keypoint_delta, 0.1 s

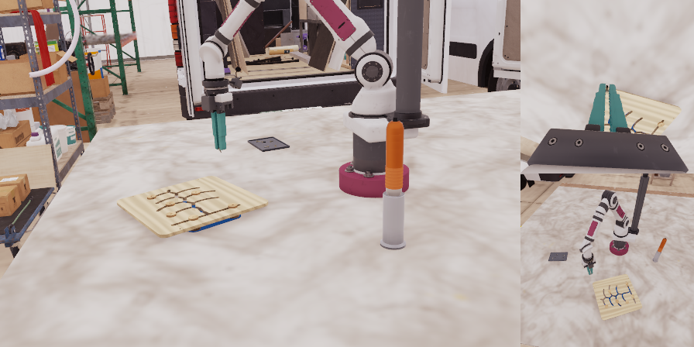R -127 342 1320, -1 100 -2, 73 -1 -68, 6. Camera 443, -2 31 95, 100 6 0

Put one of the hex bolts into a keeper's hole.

R496505463479495465472495471
